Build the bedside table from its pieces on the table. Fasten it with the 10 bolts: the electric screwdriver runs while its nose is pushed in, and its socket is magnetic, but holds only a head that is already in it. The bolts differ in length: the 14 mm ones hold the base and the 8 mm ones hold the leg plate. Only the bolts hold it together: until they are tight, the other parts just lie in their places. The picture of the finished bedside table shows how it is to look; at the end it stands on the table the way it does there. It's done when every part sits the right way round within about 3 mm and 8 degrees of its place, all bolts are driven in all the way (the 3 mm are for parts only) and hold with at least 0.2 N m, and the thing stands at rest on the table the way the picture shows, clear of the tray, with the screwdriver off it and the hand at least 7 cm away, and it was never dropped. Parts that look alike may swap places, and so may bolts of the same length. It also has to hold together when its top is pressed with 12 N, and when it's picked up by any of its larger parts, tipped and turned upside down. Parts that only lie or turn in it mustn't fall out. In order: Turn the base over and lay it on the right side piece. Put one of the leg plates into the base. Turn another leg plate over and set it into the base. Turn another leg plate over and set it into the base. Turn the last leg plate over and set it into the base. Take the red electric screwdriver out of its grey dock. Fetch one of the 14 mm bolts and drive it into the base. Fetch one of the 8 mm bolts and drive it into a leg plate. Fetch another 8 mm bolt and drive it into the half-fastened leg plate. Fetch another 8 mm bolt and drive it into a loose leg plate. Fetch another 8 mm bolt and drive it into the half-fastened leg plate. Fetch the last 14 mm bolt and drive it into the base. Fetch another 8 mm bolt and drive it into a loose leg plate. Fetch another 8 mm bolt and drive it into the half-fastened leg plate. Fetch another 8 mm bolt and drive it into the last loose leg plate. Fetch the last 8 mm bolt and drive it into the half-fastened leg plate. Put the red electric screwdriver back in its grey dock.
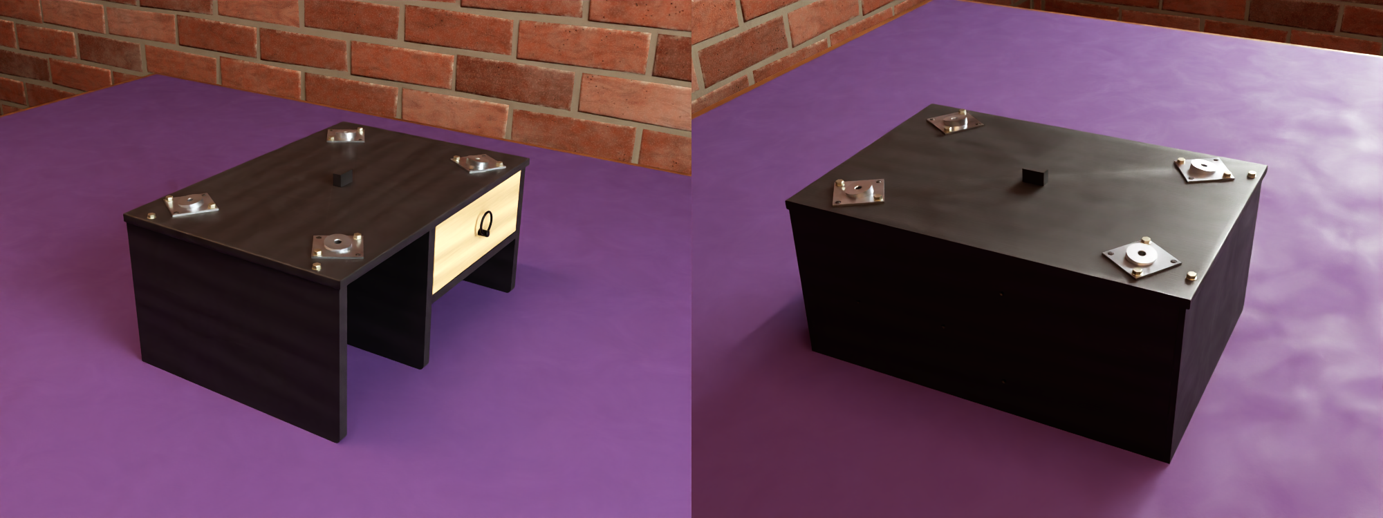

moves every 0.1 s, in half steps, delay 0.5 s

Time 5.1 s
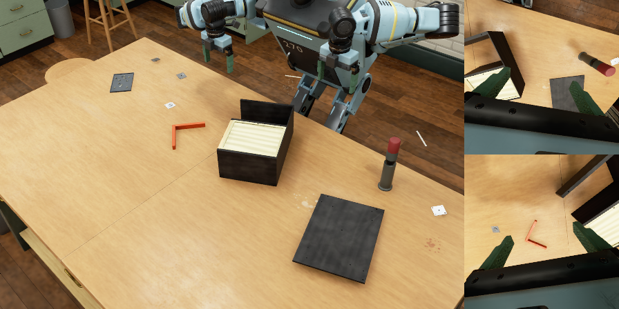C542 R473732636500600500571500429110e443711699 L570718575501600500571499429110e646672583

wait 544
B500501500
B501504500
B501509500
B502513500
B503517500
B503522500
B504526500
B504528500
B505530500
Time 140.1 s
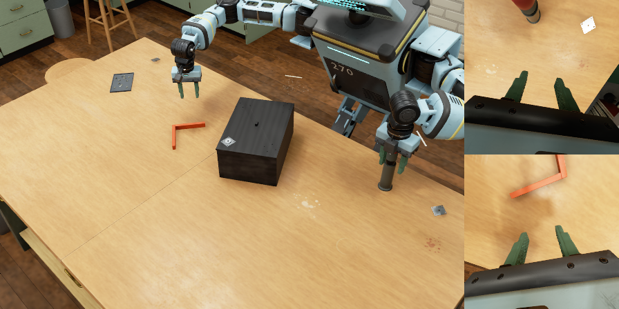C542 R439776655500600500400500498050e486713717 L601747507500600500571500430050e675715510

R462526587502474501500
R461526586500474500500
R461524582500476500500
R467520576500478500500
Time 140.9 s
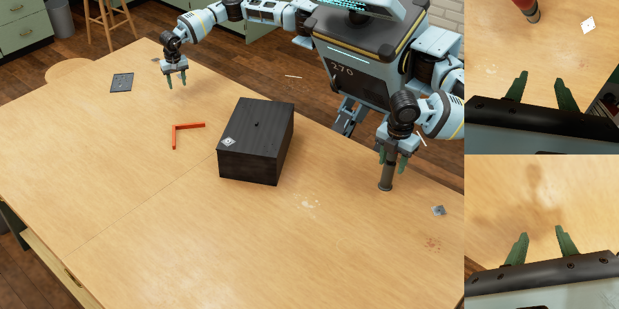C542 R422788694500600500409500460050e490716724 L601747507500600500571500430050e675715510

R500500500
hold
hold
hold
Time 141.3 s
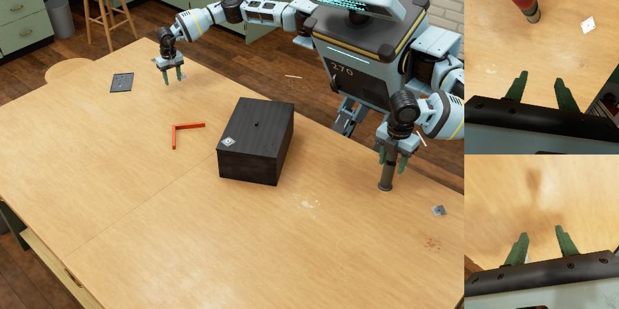C542 R417791705500600500414500449050e489717723 L601747507500600500571500430050e675715510

B500499500
B498495500
B496490500
B494486500
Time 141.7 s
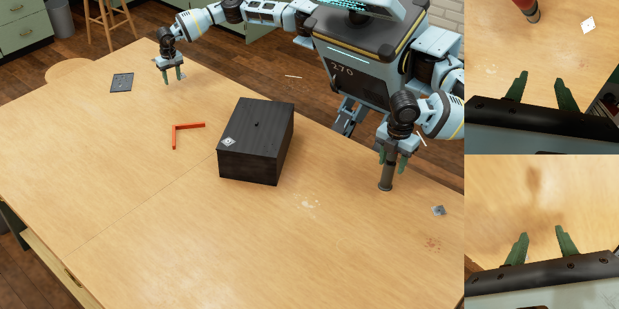C542 R417791705500600500414500449050e489717723 L601747507500600500571500430050e675715510

B493482500
B492477500
B490474500
B489471500
B488468500
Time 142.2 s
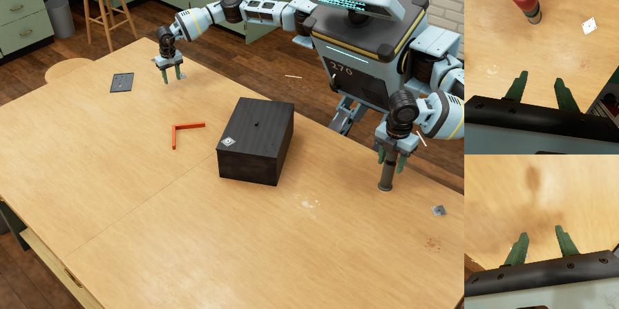C542 R415791708499600500414500449050e488717727 L600747510500600500571500430050e673715514

B487466500
B486465500
B486463500
B486463500
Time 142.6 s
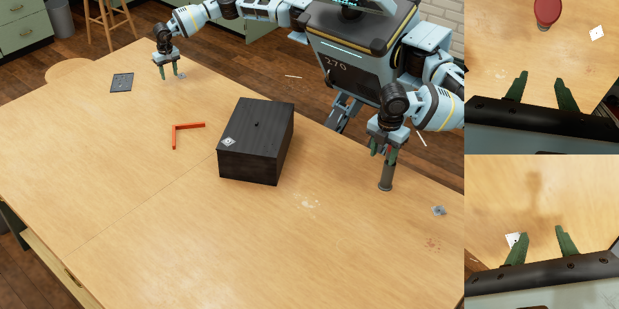C542 R411791718500600500414500449050e483717737 L595747520500600500571500430050e668715524

B487464500
B487465500
B487466500
B488468500
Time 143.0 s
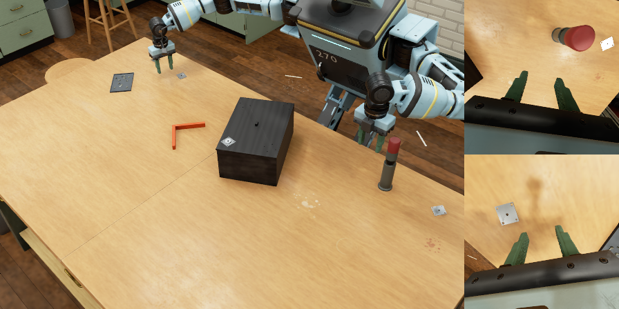C542 R404791733500600500414500449050e476717753 L589747535500600500571500430050e662715540

B489471499
B490474499
B491478500
B493482501
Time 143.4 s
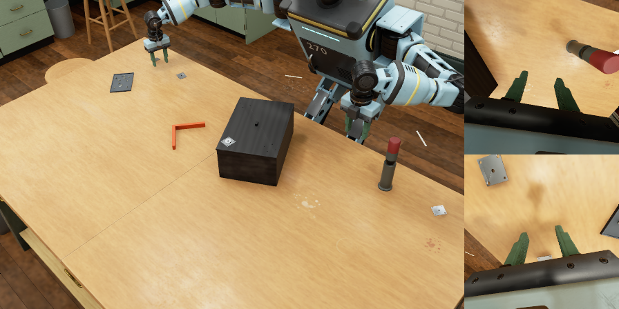C542 R397791749500600500414500449050e469717768 L582747550500600500571500430050e655715555

B495486500
B497491500
B498496500
hold
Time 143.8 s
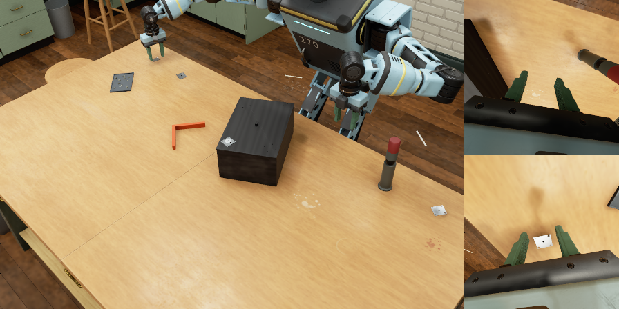C542 R392791761500600500414500450050e464717780 L576747563500600500571500429050e649715566

hold
hold
hold
hold
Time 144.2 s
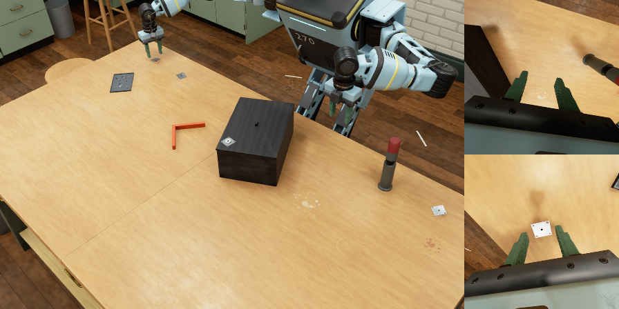C542 R389791766500600500414500449050e462717784 L574747568500600500571500430050e648715571

hold
hold
hold
hold
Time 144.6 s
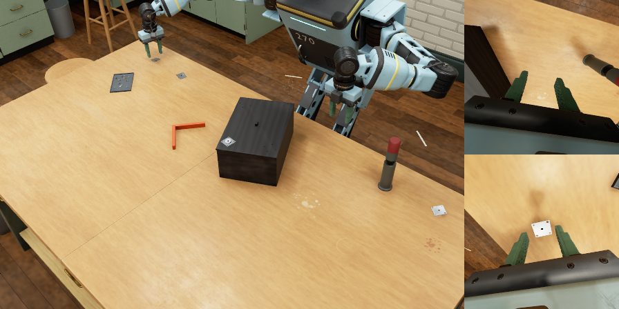C542 R390791766500600500414500449050e462717784 L574747568500600500571500429050e648715571

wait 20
R500506500
R500512500
R500520500
R500524500
R503526499
R501522498
R500516500
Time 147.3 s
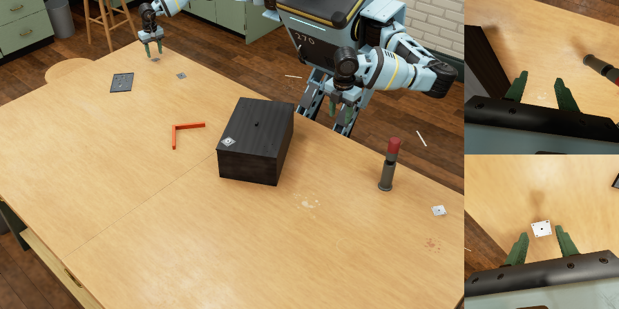C542 R390792766500600500414500449050e462717784 L574747568500600500571500429050e648715571

R500510500
hold
R500502500
R500500500500500500460
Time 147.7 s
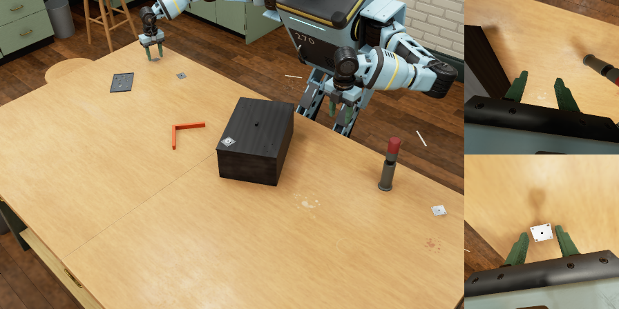C542 R390797766500600500414500449050e461719782 L574747568500600500571500429050e648715571

R500500500500500500460
R500500500500500500460
R500500500500500500463
hold
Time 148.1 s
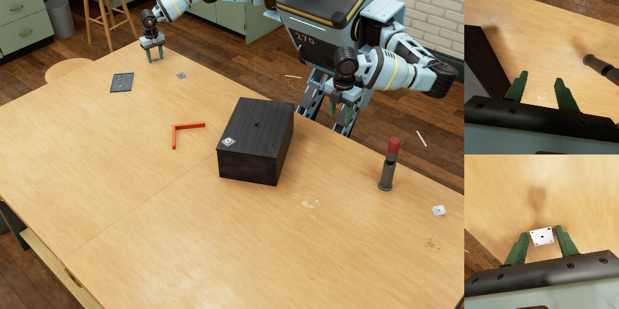C542 R390799766500600500414500449050e461719782 L574747568500600500571500429050e648715571

hold
hold
hold
hold
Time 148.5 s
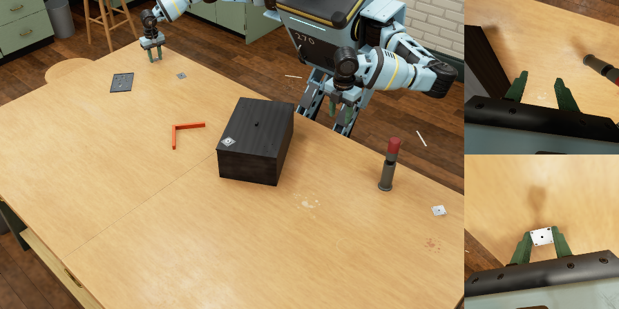C542 R390799766500600500414500449036e461719782 L574747568500600500571500429050e648715571

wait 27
R500496500 L496500502502494501500
R500490500 L494500506505486503500
R503478495498500499500 L488498512510474506500
R510464487498498496500 L482498519514458511500
R524456472494498494500 L476498525521448512500
R540454456490498489500 L474498529525444513500
R558454441486498485500 L471498529528440512500
R567456430482496483500 L471496529530440508500
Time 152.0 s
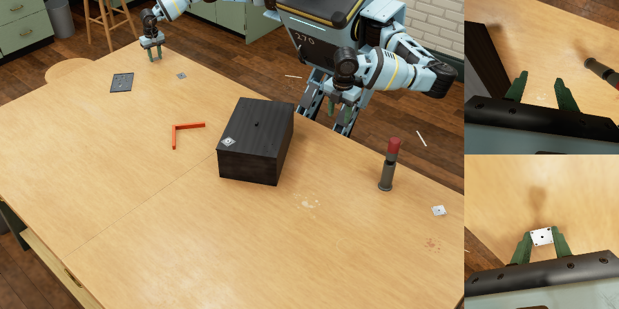C542 R390796766500600499414500449036e462718783 L572747569498600504578504438050e648715571

R571460423482496483500 L474496529532442505500
R570464421482496483500 L474494529533444503500
R571468419481496482500 L472494528536444503500e511498504
R571472419481496482500 L472494528539446500500
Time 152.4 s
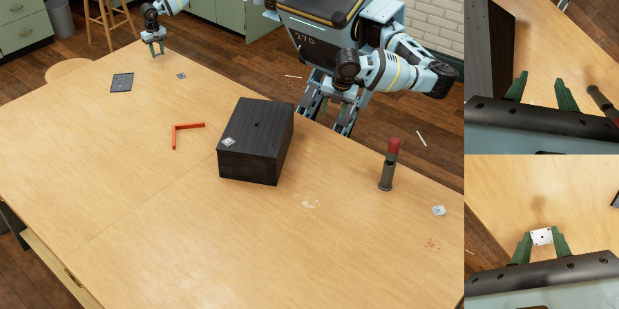C542 R398786757507599493415502448036e465716788 L567746575484597518595520478050e649716571

R571476419480496483500 L474492529540448498500
R573480420481496484500 L474494529541448497500
R574478418482498483500 L474494529543450495500
R574476418481498482500 L472496528545452492500
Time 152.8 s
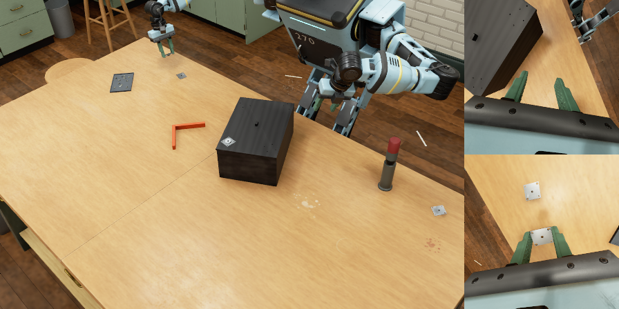C542 R414778740520596480417505445036e467714791 L561745582470590531594522526050e651717572

R571476419480496483500 L470496527547454491500
R569476420480496483500 L470496527548456489500
R569476420480498483500 L472494528549460487500
R572476422481498484500 L474494529552462487500
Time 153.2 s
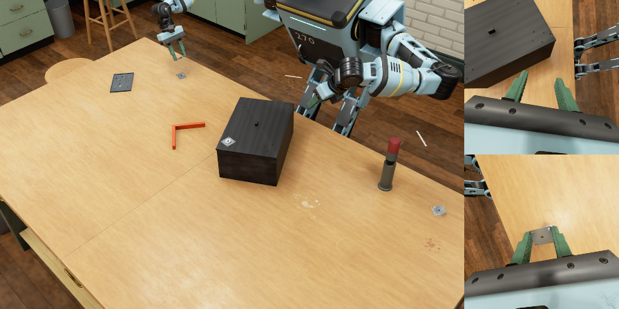C542 R430773722531590468419508442036e468714792 L555744588457579544576505565050e653718573

R572476422481498484500 L475494527553464485500e502504501
R571476419480496483500 L476492525554466483500
R573476420479496485500e484500476 L473492526555468482500
R574478423480498486500 L474494529558472481500
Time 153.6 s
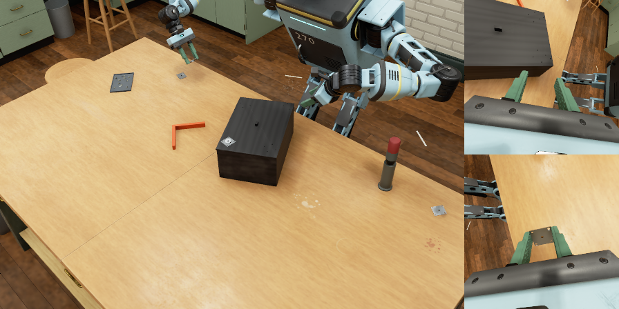C542 R445768704543579457422509438036e467714790 L548743594447565554549471582050e653720573

R571478423481498484500 L475494527558474481500
R570482421481498484500e476508462 L475498527557476478500
R571478419480500486500 L475496527556480480500
R572476422480500486500 L476496525555484482500
